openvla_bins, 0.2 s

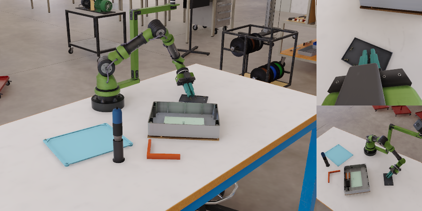R 175 -61 2127, 29 87 -41, -93 14 -34, 11. Camera 803, 0 -92 -39

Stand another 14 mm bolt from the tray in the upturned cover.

128 129 128 128 128 128 31
